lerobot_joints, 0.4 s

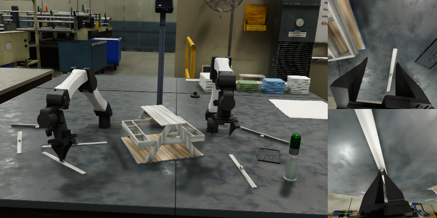R joints -11 47 61 63 72 -62, 538 -375 19, 21 27 -94, -79 61 0, 7. L joints 1 25 76 79 90 1, 398 295 111, -1 1 -100, 1 100 1, 75. Camera 1751 82 589, -96 -3 -27, -4 100 3
{"right_j1.pos": -10.6, "right_j2.pos": 46.7, "right_j3.pos": 61.4, "right_j4.pos": 62.5, "right_j5.pos": 72.4, "right_j6.pos": -61.6, "right_grip.pos": 9, "left_j1.pos": 1.0, "left_j2.pos": 25.2, "left_j3.pos": 76.1, "left_j4.pos": 79.4, "left_j5.pos": 90.3, "left_j6.pos": 0.7, "left_grip.pos": 100}

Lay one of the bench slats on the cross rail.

{"right_j1.pos": -6.3, "right_j2.pos": 46.9, "right_j3.pos": 52.0, "right_j4.pos": 71.3, "right_j5.pos": 73.2, "right_j6.pos": -55.1, "right_grip.pos": 0, "left_j1.pos": 1.0, "left_j2.pos": 25.2, "left_j3.pos": 76.1, "left_j4.pos": 79.4, "left_j5.pos": 90.3, "left_j6.pos": 0.7, "left_grip.pos": 100}
